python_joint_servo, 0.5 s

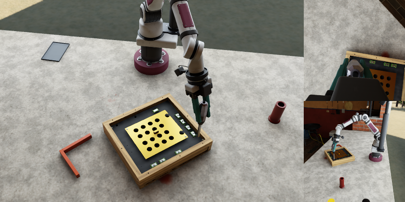R joints -25 33 85 -4 51 -39, 467 246 190, 23 24 -94, 70 -71 -1, 29. Camera 1135 170 966, -67 -10 -73, -15 99 0
arm.servo_j([-0.431, 0.580, 1.479, -0.069, 0.894, -0.686])
arm.gripper.move(0.029)

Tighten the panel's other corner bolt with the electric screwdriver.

arm.servo_j([-0.464, 0.615, 1.468, -0.055, 0.849, -0.646])
arm.gripper.move(0.000)
